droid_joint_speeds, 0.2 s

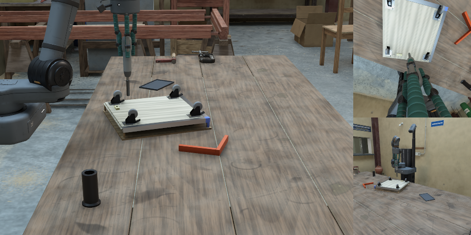R joints -7 -46 14 76 -37 111 -55, 422 283 260, 0 -2 -100, 95 -32 1, 33. Torso joints 632. Base. Camera 622 -1527 649, -1 94 -33, 100 1 -1

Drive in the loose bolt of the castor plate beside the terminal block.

[0.02, 0.00, -0.01, 0.01, 0.01, -0.01, -0.01, 0.85, 0.000, -0.006, 0.107, 0.00]
